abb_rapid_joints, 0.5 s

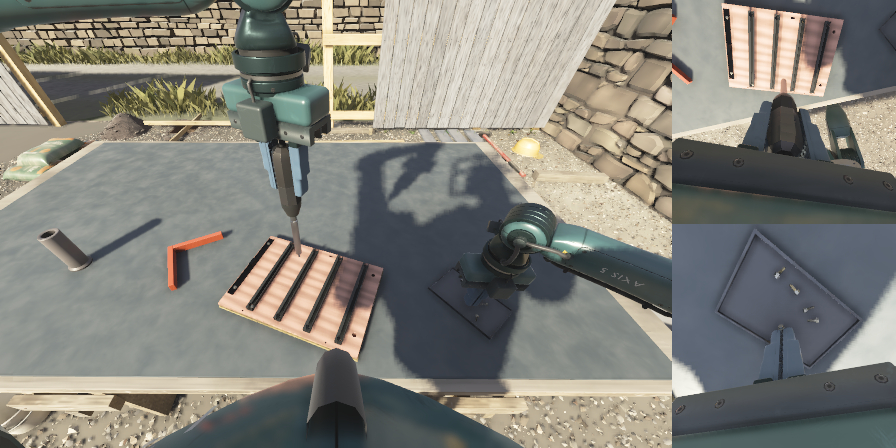R joints 49 64 -62 116 -110 88 52, 391 -284 34, 2 2 -100, -5 -100 -2, 2. L joints 123 26 -99 99 121 -91 44, 406 66 311, 0 0 -100, -46 -89 0, 30. Torso joints 332. Base. Head 0 43. Camera 112 0 505, 73 0 -68, 0 -100 0
T_ROB_R: MoveAbsJ [49.5,63.6,-62.4,116.1,-109.7,87.5,51.6], vmax, fine, tool0;
T_ROB_R: g_MoveTo 1.6;
T_ROB_L: MoveAbsJ [123.4,25.5,-99.4,98.8,120.6,-90.9,43.9], vmax, fine, tool0;
T_ROB_L: g_MoveTo 29.7;
Set_torso [332.1];
Set_base [0.0,0.0,0.0];
Set_head [0.1,42.9];

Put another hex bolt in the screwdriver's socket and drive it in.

T_ROB_R: MoveAbsJ [45.4,66.6,-58.4,123.7,-107.4,68.2,34.3], vmax, fine, tool0;
T_ROB_R: g_MoveTo 0.0;
T_ROB_L: MoveAbsJ [122.9,22.1,-98.7,96.7,120.8,-90.6,45.3], vmax, fine, tool0;
T_ROB_L: g_MoveTo 0.0;
Set_head [0.0,42.9];
